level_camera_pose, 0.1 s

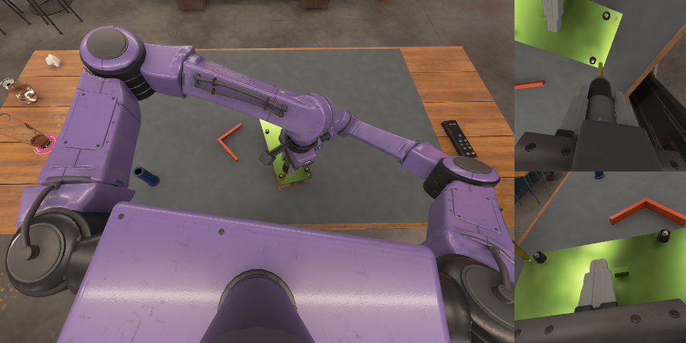R 116 642 345, -85 48 -21, -24 0 97, 0. L 93 491 217, -1 100 0, 38 0 -93, 33. Base. Camera 730, 0 93 36, 100 0 0
R529660336415548479476500597000 L523623304499600500538500407033 B500500500

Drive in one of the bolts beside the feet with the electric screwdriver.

R529661336415549479476500597000 L523624304500600500537500407023
